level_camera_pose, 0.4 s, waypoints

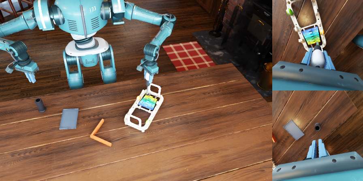R -555 831 863, 0 100 0, -95 0 32, 8. L 93 878 938, 0 100 0, -55 0 83, 34. Base. Camera 1074, 2 72 69, 100 -2 0
R361708466500600500405500532008 L523719485500600500445500583034 B500500500

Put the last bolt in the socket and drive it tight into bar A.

R361708466500600501405500532009 L523720485500600500444500583000
